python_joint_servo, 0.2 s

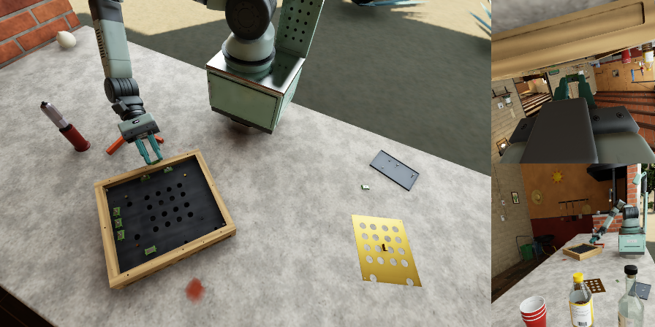R joints 79 74 39 116 41 35 29, 385 -132 105, 50 77 -40, -83 56 6, 22. Camera 604 231 644, -51 -19 -84, -44 89 6
arm.servo_j([1.377, 1.287, 0.676, 2.025, 0.724, 0.609, 0.514])
arm.gripper.move(0.022)

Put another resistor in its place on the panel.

arm.servo_j([1.240, 1.111, 0.641, 2.127, 0.764, 0.427, 0.620])
arm.gripper.move(0.016)
